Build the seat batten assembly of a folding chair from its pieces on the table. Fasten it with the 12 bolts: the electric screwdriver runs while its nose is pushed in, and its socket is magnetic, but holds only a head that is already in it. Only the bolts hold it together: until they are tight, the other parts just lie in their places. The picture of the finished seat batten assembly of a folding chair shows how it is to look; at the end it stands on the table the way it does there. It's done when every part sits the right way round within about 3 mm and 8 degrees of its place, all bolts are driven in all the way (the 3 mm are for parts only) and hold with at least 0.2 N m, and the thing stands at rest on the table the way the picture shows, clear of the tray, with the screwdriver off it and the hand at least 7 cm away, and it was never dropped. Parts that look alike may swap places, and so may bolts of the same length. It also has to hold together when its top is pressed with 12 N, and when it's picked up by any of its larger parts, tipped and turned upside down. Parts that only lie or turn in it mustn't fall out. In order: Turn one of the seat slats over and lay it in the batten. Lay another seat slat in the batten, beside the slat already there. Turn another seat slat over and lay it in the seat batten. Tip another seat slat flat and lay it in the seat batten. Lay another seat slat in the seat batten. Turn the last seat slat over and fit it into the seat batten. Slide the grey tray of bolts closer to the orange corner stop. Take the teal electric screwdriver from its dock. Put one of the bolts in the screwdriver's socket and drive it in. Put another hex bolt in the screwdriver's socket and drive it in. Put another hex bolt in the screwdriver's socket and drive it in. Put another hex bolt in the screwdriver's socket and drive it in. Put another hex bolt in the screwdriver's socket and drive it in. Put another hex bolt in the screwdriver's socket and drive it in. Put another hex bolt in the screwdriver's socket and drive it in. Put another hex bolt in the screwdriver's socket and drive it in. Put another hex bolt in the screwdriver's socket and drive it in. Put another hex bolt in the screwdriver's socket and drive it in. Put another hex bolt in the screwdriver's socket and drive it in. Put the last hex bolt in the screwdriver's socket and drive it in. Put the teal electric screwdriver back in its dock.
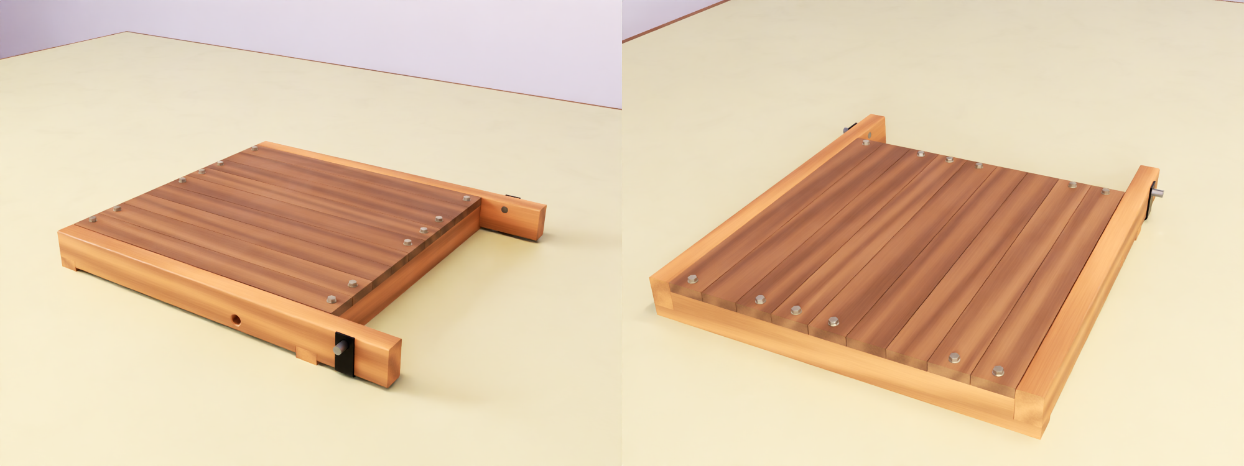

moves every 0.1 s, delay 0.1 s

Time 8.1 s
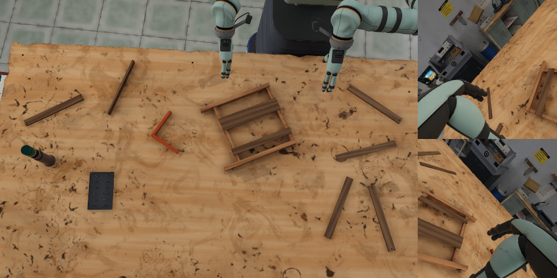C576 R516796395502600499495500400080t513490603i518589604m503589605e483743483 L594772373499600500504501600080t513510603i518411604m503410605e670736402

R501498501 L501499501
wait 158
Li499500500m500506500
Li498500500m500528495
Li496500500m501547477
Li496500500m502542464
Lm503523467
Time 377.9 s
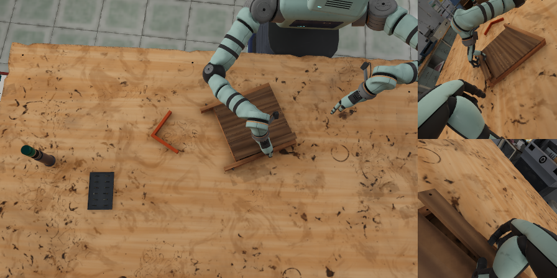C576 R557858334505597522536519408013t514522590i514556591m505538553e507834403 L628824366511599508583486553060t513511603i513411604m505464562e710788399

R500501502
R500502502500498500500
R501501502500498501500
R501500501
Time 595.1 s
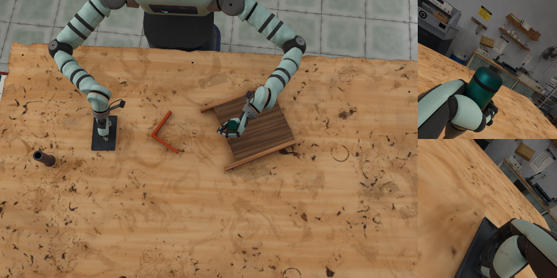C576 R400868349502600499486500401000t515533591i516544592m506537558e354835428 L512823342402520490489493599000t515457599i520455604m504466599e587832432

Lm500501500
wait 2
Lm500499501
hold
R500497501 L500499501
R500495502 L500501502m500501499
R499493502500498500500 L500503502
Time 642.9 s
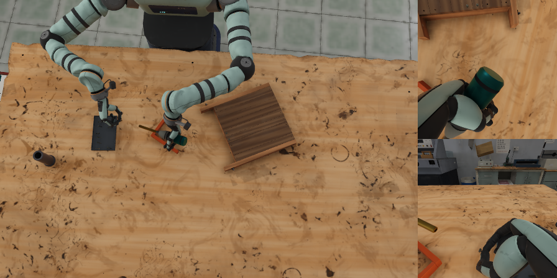C576 R416844356566573480459512409000t515533590i516544591m505536558e347832436 L464830326458539418471409471000t515456599i520456604m504466599e532807396

hold
L501497501500500500500
hold
hold
L501498502
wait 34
R502498501499500500500
R506497500496501502500
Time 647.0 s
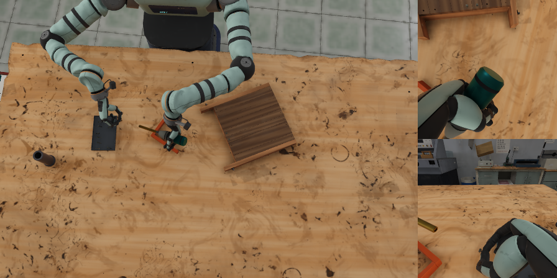C576 R417844356566573480459512409000t515533590i516544591m505536558e347832436 L464830326458539418471409471000t515456599i520456604m504466599e532807396

R511496498493502503500
R516494495489503505500
R521493494485504506500
R523492494483505507500
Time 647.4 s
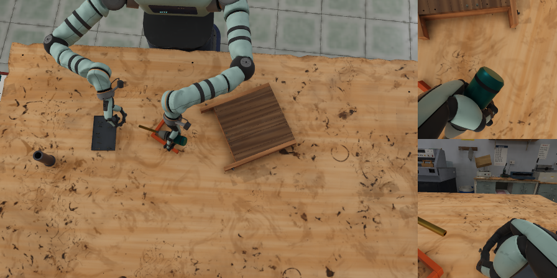C576 R423843353559573465455494411000t515533590i516544591m505536558e351836431 L464830326458539418471409471000t515456599i520456604m504466599e532807396

R522493495484505506500
R517494496488504504500
R511495498492502503500
hold
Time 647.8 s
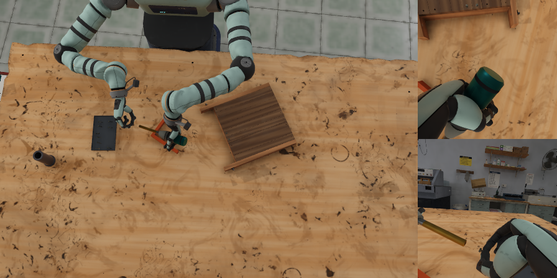C576 R430841350551569449451475416000t515534590i516543591m505536558e358841426 L465830326458539418471409471000t515456599i520456604m504466599e532807396

R502498501
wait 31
Lt510484490
hold
hold
hold
hold
hold
hold
hold
hold
R503497501499500499500
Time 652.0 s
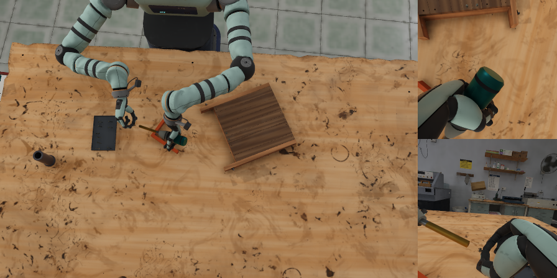C576 R430841350551569449451474417000t515534590i516543591m505536558e359841426 L464830326458539418471409471000t515456599i520456604m504466599e532807396

R507495500498500498500
R509494499498499498500
R508495499499499498500e505499497
R506495500
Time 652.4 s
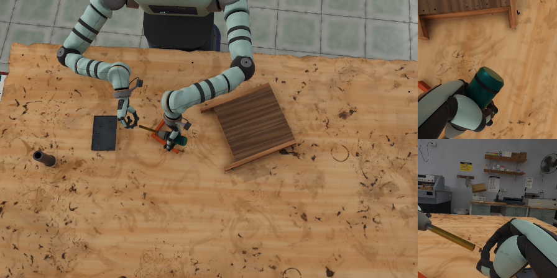C576 R433839349554566448451474417000t515534590i516543591m505536558e360842425 L465830326458539418471409471000t515456599i520456604m504466599e532807396

R504496501
R503498501
R502498500
R502499500
